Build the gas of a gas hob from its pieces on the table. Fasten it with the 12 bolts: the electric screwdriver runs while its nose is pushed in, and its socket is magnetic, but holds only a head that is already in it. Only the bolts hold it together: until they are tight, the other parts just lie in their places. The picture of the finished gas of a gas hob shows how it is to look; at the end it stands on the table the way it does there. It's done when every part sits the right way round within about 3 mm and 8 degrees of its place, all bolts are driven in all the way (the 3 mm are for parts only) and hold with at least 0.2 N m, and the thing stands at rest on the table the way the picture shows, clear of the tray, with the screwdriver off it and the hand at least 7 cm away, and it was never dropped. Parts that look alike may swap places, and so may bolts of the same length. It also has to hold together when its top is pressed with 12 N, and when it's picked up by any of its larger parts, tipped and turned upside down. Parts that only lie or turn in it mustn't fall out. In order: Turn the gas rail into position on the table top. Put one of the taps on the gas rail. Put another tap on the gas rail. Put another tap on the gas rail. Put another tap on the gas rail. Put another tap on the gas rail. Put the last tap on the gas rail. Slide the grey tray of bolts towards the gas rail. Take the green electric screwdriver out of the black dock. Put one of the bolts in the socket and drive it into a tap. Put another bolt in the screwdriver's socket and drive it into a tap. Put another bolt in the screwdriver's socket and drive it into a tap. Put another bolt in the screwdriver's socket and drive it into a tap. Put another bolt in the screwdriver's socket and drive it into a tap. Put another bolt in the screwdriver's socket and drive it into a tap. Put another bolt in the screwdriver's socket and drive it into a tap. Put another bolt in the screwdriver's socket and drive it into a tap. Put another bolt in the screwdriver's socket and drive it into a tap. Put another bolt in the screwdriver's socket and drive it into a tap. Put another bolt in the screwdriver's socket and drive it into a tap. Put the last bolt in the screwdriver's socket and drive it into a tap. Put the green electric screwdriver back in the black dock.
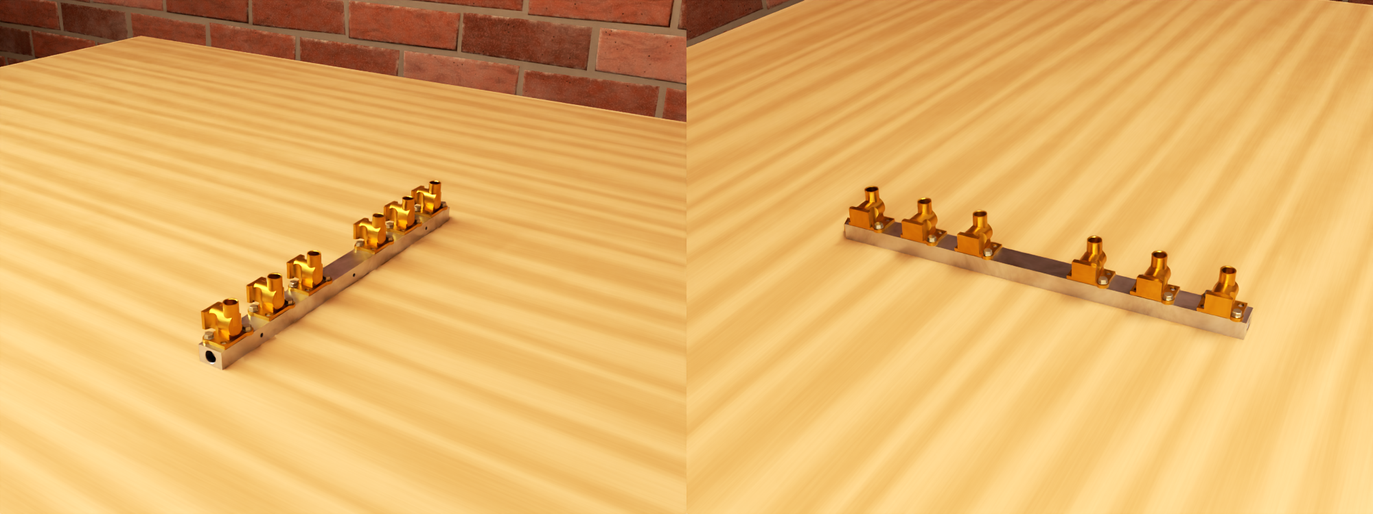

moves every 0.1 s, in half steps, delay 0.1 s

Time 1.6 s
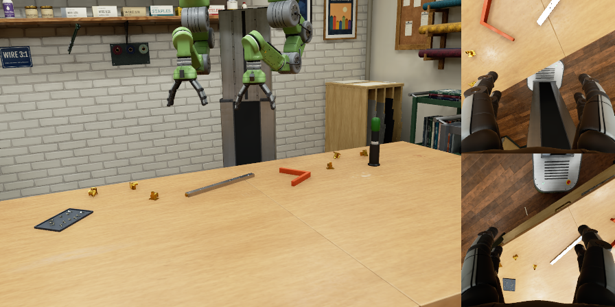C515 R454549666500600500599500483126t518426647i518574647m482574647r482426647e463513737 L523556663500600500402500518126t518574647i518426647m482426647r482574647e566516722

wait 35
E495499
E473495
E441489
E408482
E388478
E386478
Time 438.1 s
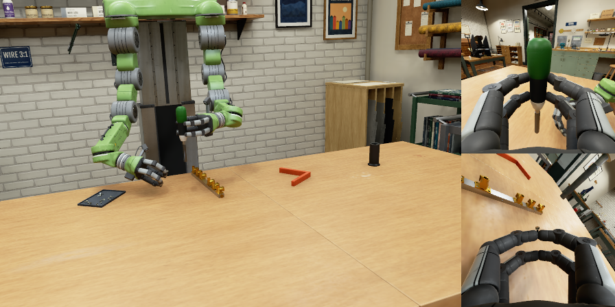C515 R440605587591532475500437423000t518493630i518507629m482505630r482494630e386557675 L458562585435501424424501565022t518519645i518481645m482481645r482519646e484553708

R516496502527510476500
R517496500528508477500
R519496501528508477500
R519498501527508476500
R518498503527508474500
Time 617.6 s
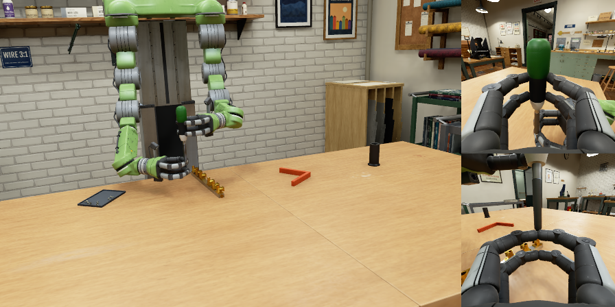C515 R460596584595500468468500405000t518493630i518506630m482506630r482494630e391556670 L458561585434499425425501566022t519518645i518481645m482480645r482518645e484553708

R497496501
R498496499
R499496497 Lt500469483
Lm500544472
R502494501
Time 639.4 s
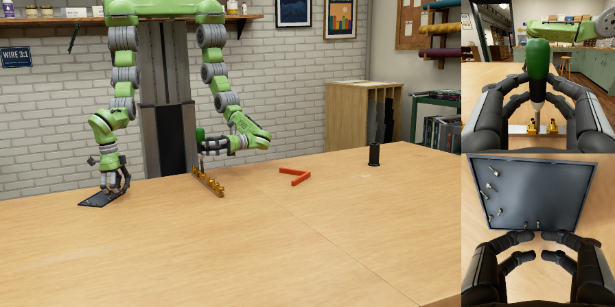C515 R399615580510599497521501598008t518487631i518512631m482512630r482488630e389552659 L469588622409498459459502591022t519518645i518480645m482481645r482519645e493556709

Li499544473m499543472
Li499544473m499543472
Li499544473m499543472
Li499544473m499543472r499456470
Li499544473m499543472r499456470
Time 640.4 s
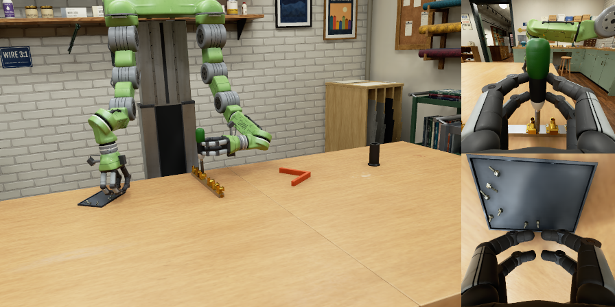C515 R399615580510599497521501598008t518487631i518512631m482512630r482488630e389552659 L469588622409498459459502591022t519518645i518481645m482481645r482519645e493556709

L500508504i499544473m499543472r499456470
L500510504i499544473m499543472r499456470
Li499544473m499543472r499456470
L499510504501500498500i499544473m499543472r499456470
Li499544473m499543472r499456470
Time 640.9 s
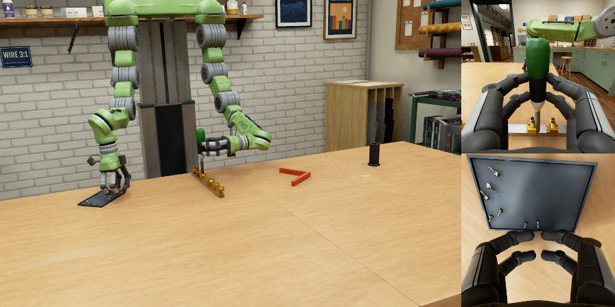C515 R399615580510599497521501598008t518487631i518512631m482512630r482488630e389552659 L470588622409498459459502591022t519518645i518480645m482481645r482519645e494556709

Li499544473m499543472r499456470
L500508504t500470484i499544473m499543473r499456471
Li499544473m499543472r499456470
Li499544473m499543472r499456470
Li499544473m499543472r499456470
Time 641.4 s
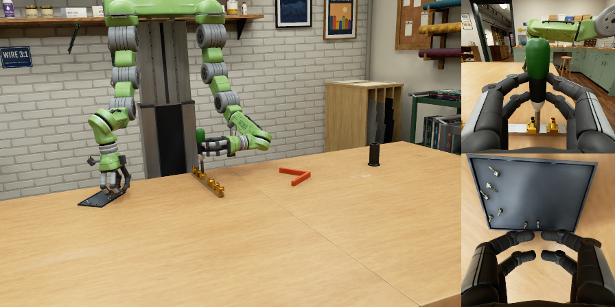C515 R399615580510599497521501598008t518487631i518512631m482512630r482488630e389552659 L470588622409498459459502591022t519518645i518480645m482481645r482519645e494556709

Li499544473m499543472r499456470
L500506504i499544473m499543472r499456470
Li499544473m499543472r499456470
Li499544473m499543472r499456470
Li499544473m499543472r499456470
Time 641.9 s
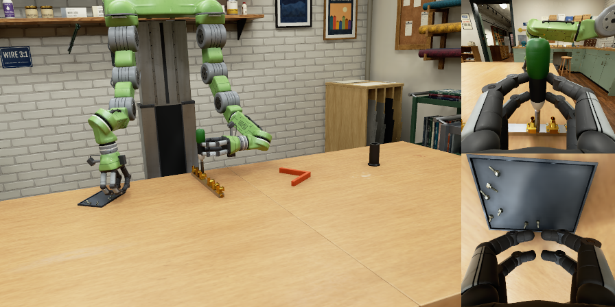C515 R399615580510599497521501598008t518487631i518512631m482512630r482488630e389552659 L470588622409498459459502591022t519518645i518480645m482481645r482519645e494556709

Li499544473m499543472r499456470
Li499544473m499543472r499456470
Li499544473m499543472r499456470
Lt500468482i499541477m499541476r499454469
Lt500467482i499540477m499540476r499454468
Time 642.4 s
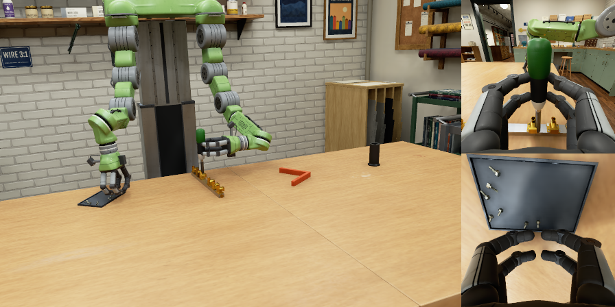C515 R399615579510599497521501598008t518487631i518512631m482512630r482488630e389552659 L470588622409498458458502591022t519520646i518482644m482482644r482520646e493556709

Li499541476m499541475r499454468
Lt499469483i499543474m499542474r499455469
Li499543474m499542473r499455469
Li499543475m499542474r499455470
Lt500469483i499543475m499542474r499455470
Li499543475m499542474r499455470
Li499543474m499542474r499455469
Li499543474m499542474r499455469
Li499543474m499542474r499455469
Li499543474m499542474r499455469
Li499543474m499542474r499455469
Li499543474m499542474r499455469
Li499543474m499542474r499455469
Li499543474m499542474r499455469
Li499543475m499542474r499455469
L500504504i499543475m499542474r499455469
L499498504i499543475m499542474r499455469
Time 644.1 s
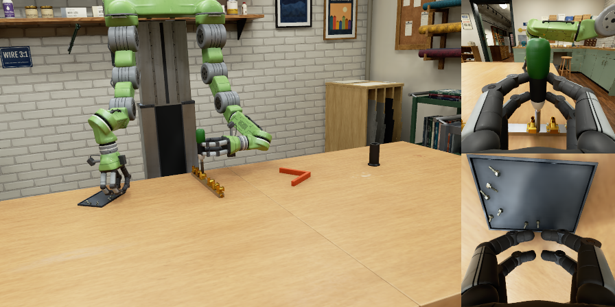C515 R399615580510599497521501598008t518487631i518512631m482512630r482488630e389552659 L470588622409498459459502591022t519519645i518481645m482481645r482519646e494556709

L497494507497500497500i499543475m499542474r499455469
L494496515491500495500i499543474m499542474r499455469
L491500522484500492500i499543474m499542474r499455469
L489502528475500488500i499543475m499543474r499455469
L488504532471500487500i499543475m499543474
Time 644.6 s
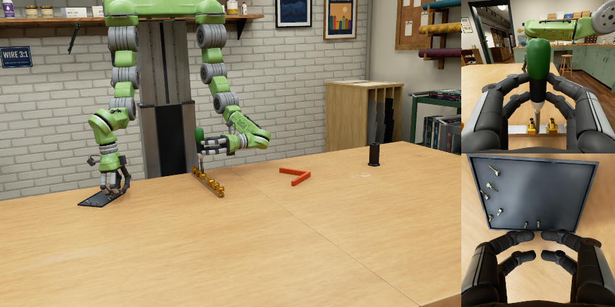C515 R399615579510599497521501598008t518487631i518512631m482512630r482488630e389552659 L469588624409499459459509591022t519519646i518481645m482481645r482519645e492557712

L487506534470500488500i499543474m499543474r499455469
L490506531472502489500i499543474m499543473r499455469
L493506523478502489500i499543474m499543473r499456470
L494498515488500493500i499543474m499543473r499456470
L498484510494500498500i499543474m499543473r499456470
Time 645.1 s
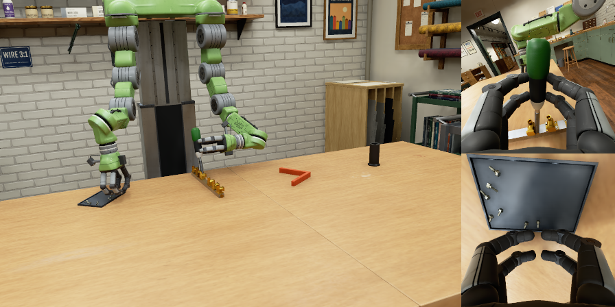C515 R399615579510599497521501598008t518487631i518512631m482512630r482488630e389552659 L466589631409499459461536585022t519518645i518481645m482481645r482519645e488559719

L501466503i499543474m499543473r499456470
L499450491502496501500i499543474m499543473r499456470
L493446474505492504500i499543474m499543473r499456470
L490452455508488507500i499543474m499543473r499456470
L486460441512482509500i499543474m499543473r499456470
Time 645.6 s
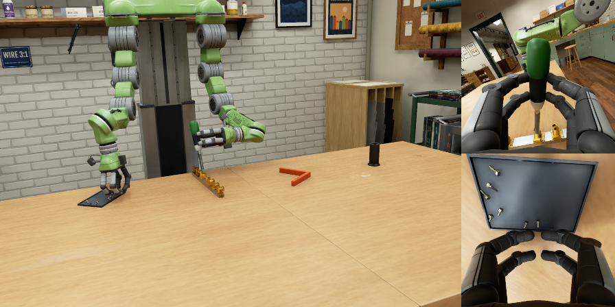C515 R399615580510599497521501598008t518487631i518512631m482512630r482488630e389552659 L465579628410498456458535584022t519518645i518481645m482481645r482519645e486558721

L487464433513480510500i499543474m499543473r499456470
L488468431513480511500i499543474m499543473r499456470
L489468429513478511500i499543474m499543473r499456470
L489470429515478510500i499543474m499543473r499456470
L488468431513478510500i499543474m499543473r499456470
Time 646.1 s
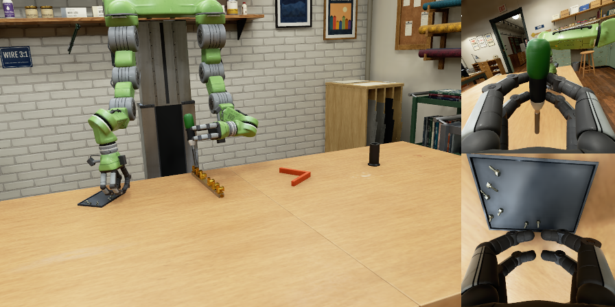C515 R399615579510599497521501598008t518487631i518512631m482512630r482488630e389552659 L462572611418497442443521579022t519518645i518481645m482481645r482519645e486557718

L488468431513478510500i499543474m499543473r499456470
L489472434513480510500i499543474m499543473r499456470
L490472438512482509500i499543474m499543473r499456470
L493478452508484507500i499543474m499543473r499456470
L494484466507488505500i499543474m499543473r499456470
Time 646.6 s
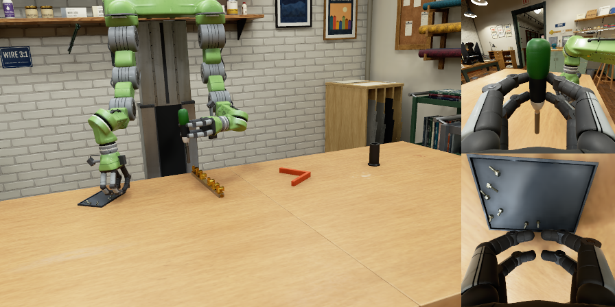C515 R399615579510599497521501598008t518487631i518512631m482512630r482488630e389552659 L459564591431498428428506569022t519518645i518481645m482481645r482519645e485554711

L497488475505492504500i499543474m499543473r499456470
L498490484504494501500i499543474m499543473r499456470
Li499543474m499543473r499456470
Li499543474m499543473r499456470
L501496503i499543474m499543473r499456470
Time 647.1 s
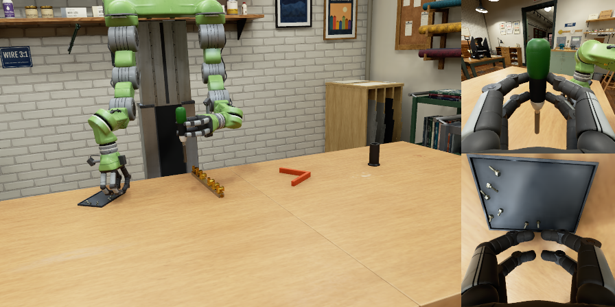C515 R399615579510599497521501598008t518487631i518512631m482512630r482488630e389552659 L458562586435499424424502565022t519518645i518481645m482481645r482519645e484554709

Li499543474m499543473r499456470
Li499543474m499543473r499456470
Li499543474m499543473r499456470
Li499543474m499543473r499456470
Li499543474m499543473r499456470
Li499543474m499543473r499456470
Li499543474m499543473r499456470
Li499543474m499543473r499456470
Li499543474m499543473r499456470
Li499543474m499543473r499456470
Li499543474m499543473r499456470
Li499543474m499543473r499456470
Li499543474m499543473r499456470
Li499543474m499543473r499456470
Li499543474m499543473r499456470
Li499543474m499543473r499456470
Li499543474m499543473r499456470
Li499543474m499543473r499456470
Li499543474m499543473r499456470
Li499543474m499543473r499456470
Li499543474m499543473r499456470
Li499543474m499543473r499456470
Li499543474m499543473r499456470
Li499543474m499543473r499456470
Li499543474m499543473r499456470
Li499543474m499543473r499456470
Li499543474m499543473r499456470
Li499543474m499543473r499456470
Li499543474m499543473r499456470
Li499543474m499543473r499456470
Li499543474m499543473r499456470
Li499543474m499543473r499456470
Li499543474m499543473r499456470
Li499543473m499543473r499456470
Li499543473m499543473r499456470
Li499543474m499543473r499456470
Li499543474m499543473r499456470
Li499543474m499543473r499456470
Li499543473m499543473r499456470
Li499543473m499543473r499456470
Li499543474m499543473r499456470
Rt500502500i500499500m500499500r500501500 Li499543474m499543473r499456470
R499504502t500506500i500495500m500496500r500505500 Li499543473m499543473r499456470
R497512503 Li499543473m499543473r499456470
R497516503t500505500i500495500m500495500r500505500 Li499543473m499543473r499456470
R499516504t500504500i500495500m500495500r500504500 Li499543474m499543473r499456470
